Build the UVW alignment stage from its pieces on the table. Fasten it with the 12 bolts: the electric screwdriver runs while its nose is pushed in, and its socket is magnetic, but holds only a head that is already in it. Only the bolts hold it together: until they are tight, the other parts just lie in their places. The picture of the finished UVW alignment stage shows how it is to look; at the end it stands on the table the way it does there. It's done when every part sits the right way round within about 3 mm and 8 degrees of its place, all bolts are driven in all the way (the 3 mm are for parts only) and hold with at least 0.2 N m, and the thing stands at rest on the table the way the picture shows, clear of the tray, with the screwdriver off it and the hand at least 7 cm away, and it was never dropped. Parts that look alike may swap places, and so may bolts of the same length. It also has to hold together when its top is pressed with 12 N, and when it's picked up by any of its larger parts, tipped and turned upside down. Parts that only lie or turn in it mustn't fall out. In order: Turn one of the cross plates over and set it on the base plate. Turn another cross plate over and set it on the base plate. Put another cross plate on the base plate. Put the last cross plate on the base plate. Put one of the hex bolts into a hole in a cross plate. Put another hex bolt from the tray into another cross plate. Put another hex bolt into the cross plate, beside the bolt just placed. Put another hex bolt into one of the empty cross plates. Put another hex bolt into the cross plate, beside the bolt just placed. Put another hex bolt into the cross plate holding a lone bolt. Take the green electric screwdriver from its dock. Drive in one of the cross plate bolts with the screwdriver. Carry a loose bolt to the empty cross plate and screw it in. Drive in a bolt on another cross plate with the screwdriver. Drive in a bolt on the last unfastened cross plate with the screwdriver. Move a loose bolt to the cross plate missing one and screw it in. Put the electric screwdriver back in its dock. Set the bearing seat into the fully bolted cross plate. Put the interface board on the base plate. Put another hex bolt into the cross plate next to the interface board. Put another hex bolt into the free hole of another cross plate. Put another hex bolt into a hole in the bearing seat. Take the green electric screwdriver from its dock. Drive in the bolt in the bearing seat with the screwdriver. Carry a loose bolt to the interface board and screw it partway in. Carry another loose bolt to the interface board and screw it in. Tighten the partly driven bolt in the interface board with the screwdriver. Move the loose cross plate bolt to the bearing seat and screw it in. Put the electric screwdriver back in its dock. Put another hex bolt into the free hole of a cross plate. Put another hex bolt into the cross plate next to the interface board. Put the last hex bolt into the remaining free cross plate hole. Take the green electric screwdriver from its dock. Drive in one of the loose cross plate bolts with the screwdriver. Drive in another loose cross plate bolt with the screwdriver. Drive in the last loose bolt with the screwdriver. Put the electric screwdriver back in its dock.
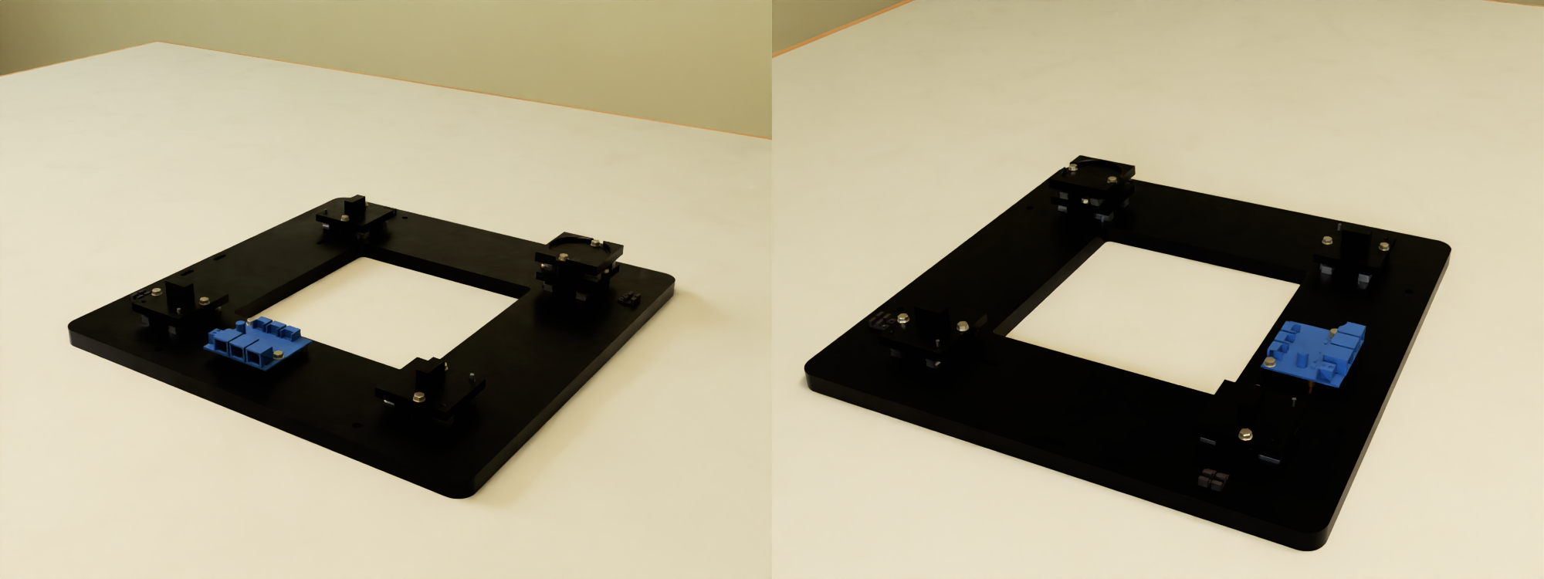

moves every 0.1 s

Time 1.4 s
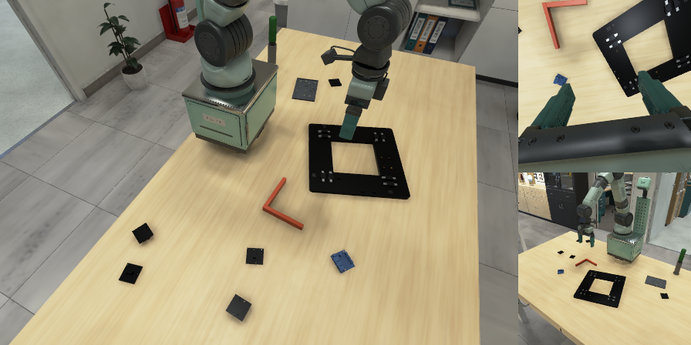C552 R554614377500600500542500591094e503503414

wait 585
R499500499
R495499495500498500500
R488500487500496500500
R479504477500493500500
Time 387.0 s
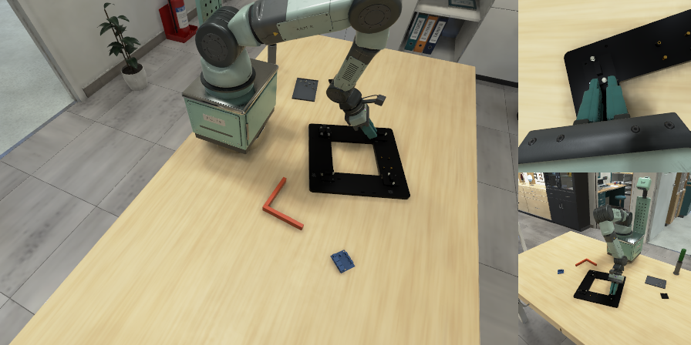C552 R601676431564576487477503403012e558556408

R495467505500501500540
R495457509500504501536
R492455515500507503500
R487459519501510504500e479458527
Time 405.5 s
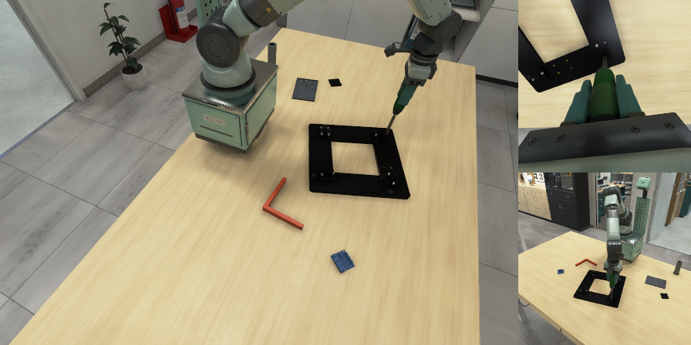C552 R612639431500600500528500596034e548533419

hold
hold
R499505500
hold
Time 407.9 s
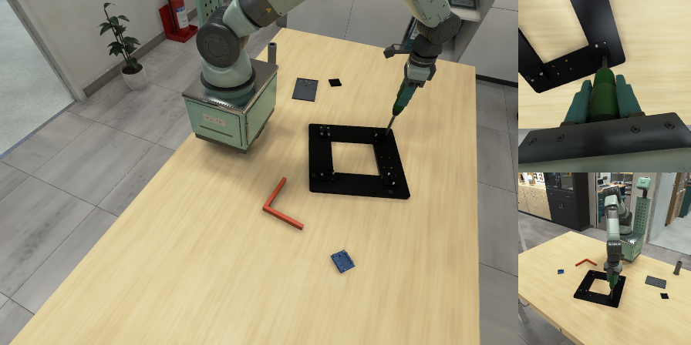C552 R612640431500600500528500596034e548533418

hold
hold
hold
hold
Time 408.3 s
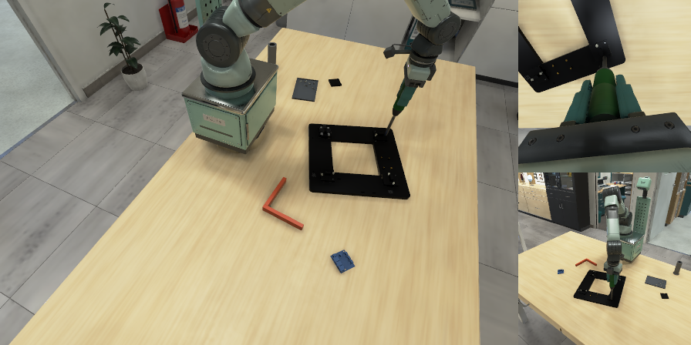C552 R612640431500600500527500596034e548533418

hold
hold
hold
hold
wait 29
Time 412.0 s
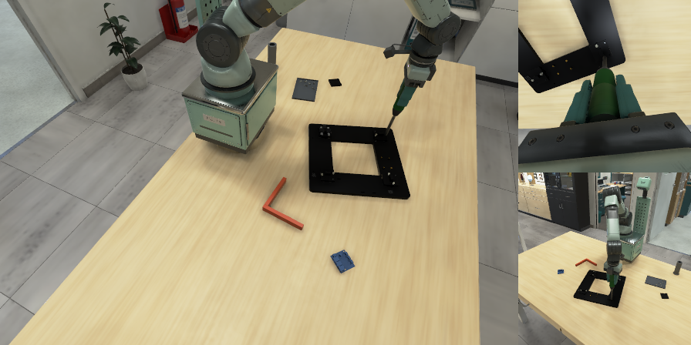C552 R612640431500600500528500596034e548533418

hold
hold
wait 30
R500501500
R500494501
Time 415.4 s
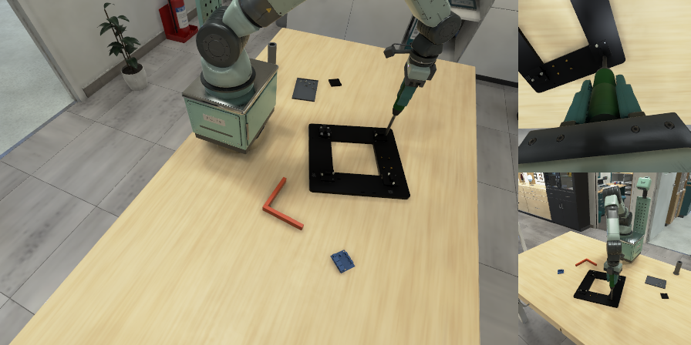C552 R612640431500600500528500596034e548533418

R497488500500504500500
R490484498500511500500
R485483496501517501500
R482489495501519501500
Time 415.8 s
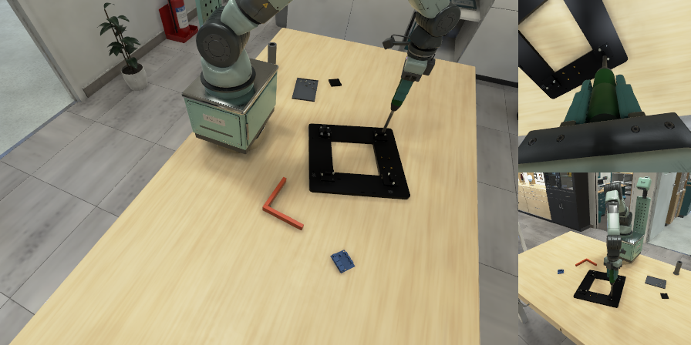C552 R608634430500600501545500589034e543528419

R485497496500516501500
R490503498500510501500
R495504500500505501500
R499502500
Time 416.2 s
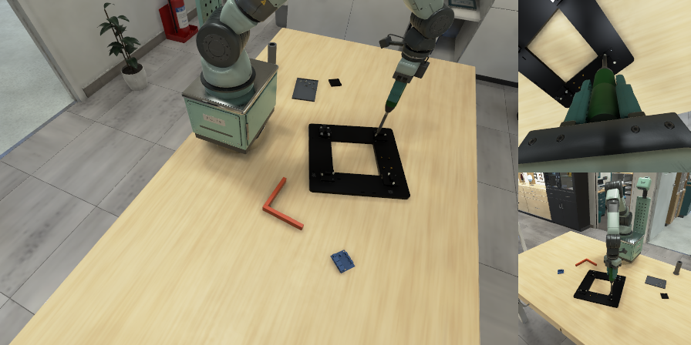C552 R604635429499600501557500582034e541525420

hold
hold
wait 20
R500499500500500499500
R499499501500508499500
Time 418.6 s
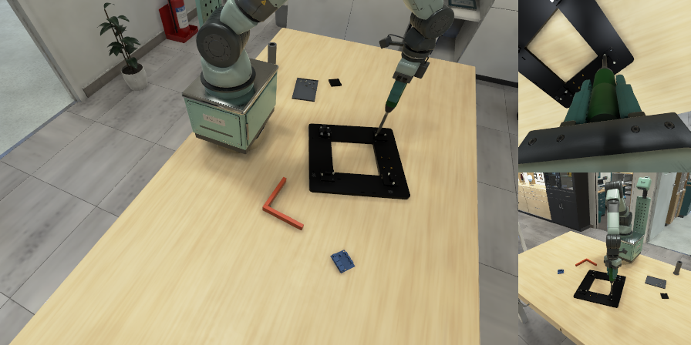C552 R604635430499600501556500583034e541525420

R499500502500518500500
R499501502500524501500
R499502501500526500500
R500503500500521500500
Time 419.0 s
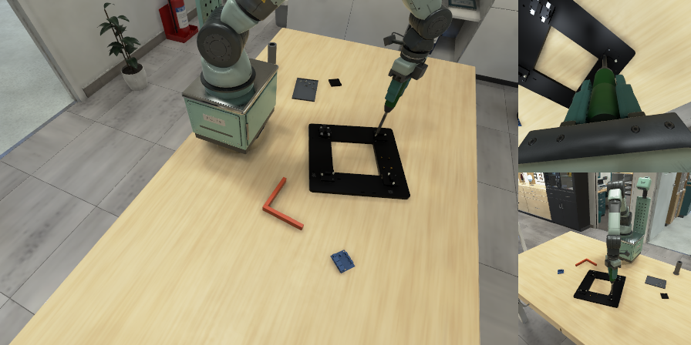C552 R604636430499600501580500560034e542525424

R500504500500513500500
R500504499500506500500
hold
R500501500
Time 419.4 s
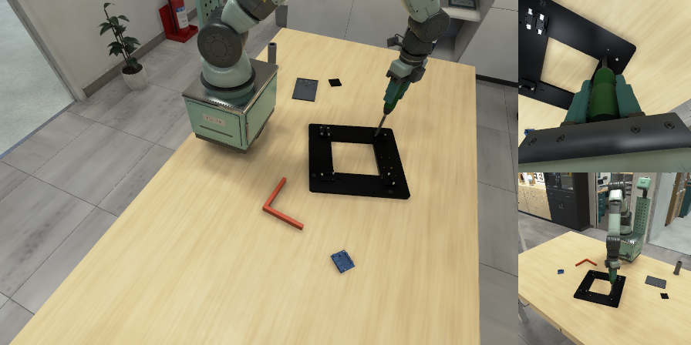C552 R604638430499600501586500550034e542526425

R500500501500498499500
R500500501500497499500
R500499502500496499500
R500499501500495500500
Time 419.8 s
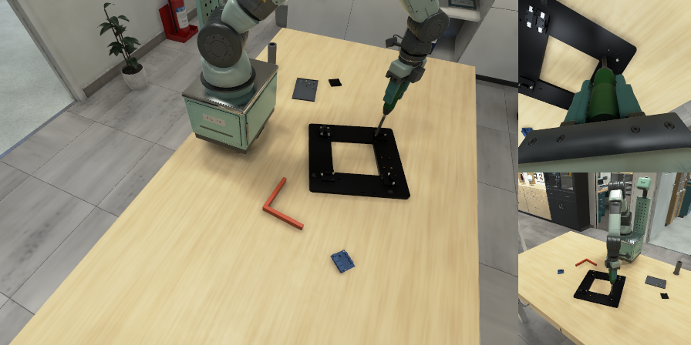C552 R604638430499600500585500553034e542526425

R499499500500495500500
R500499499501495499500
R501499499501495499500
R501500500500493500500
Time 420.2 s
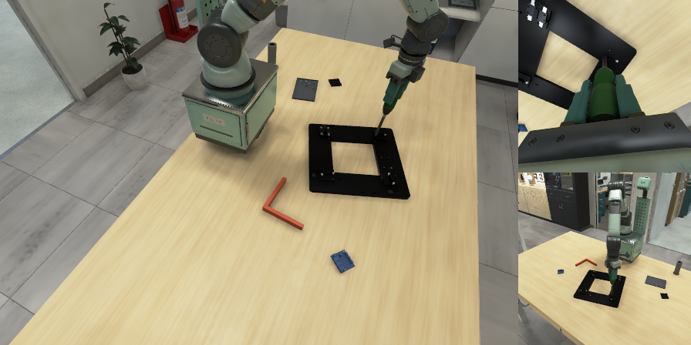C552 R603638430500600501580500560034e542526424

R501500501500489500500
R501500501500481499500
R501500500501473499500
R500500500501478499500
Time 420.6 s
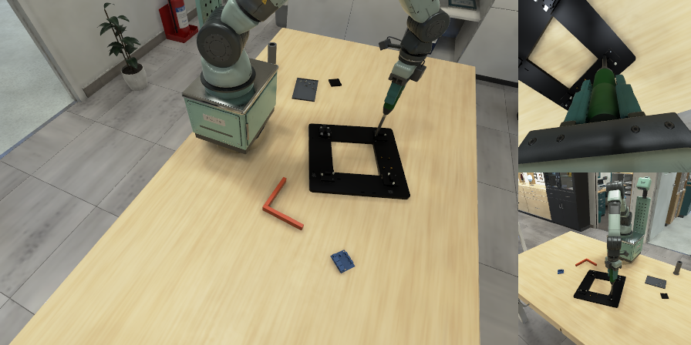C552 R604638430499600500561500579034e543526422

hold
R501500501500498499500
hold
R501500500
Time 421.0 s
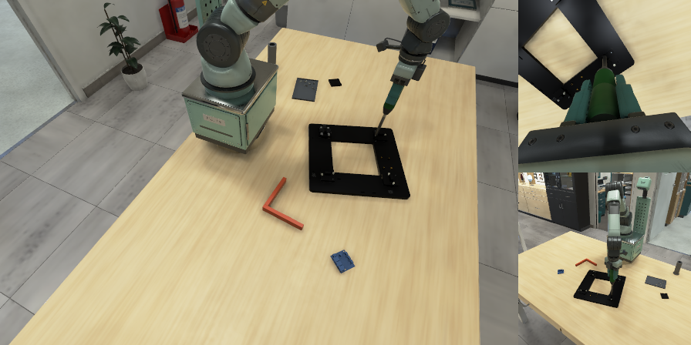C552 R604638430499600500554501584034e543527421

hold
hold
hold
hold
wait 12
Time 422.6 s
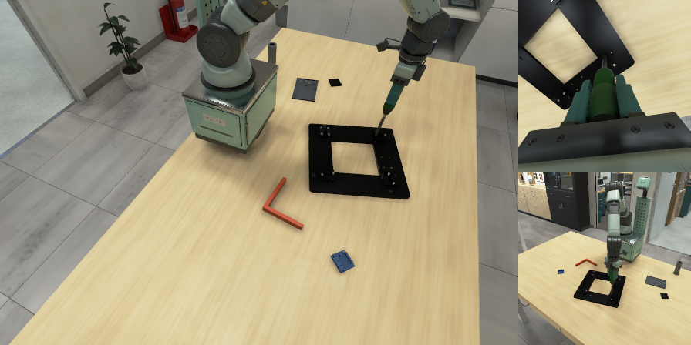C552 R604638430499600500554500584034e543526421

hold
hold
hold
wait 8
R500498500
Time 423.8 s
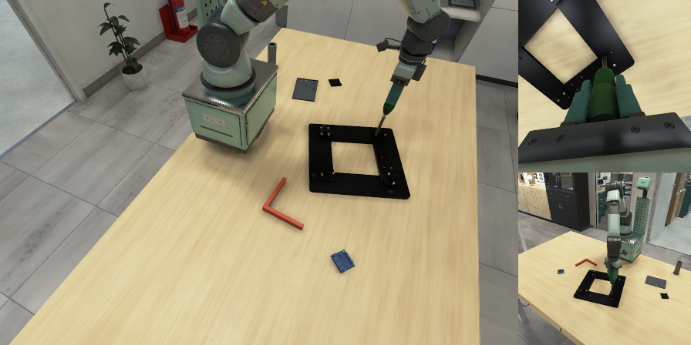C552 R604638430499600500554500584034e543526421

R500491500
R496484500
R483479500
R468479500
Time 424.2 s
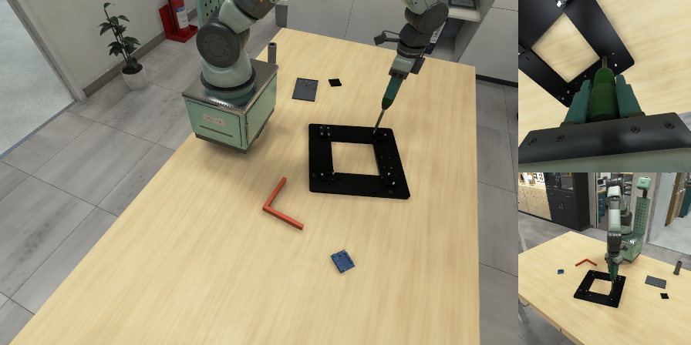C552 R599631430500600501554499584034e538522421

R459483500e469475498
R455490500500500501500
R453494500
R452497501
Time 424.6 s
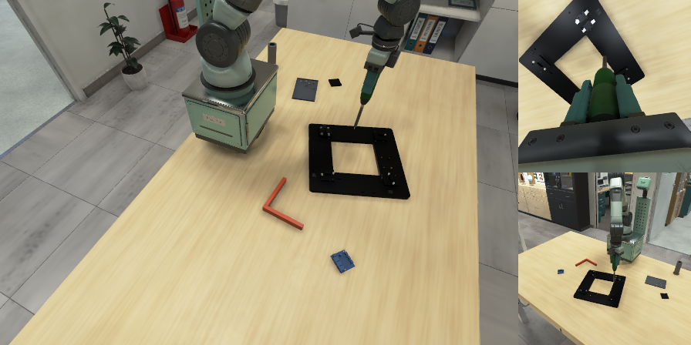C552 R580628431500600501554499584034e525512421

R452500501
R456503500
R461508500
R471512500
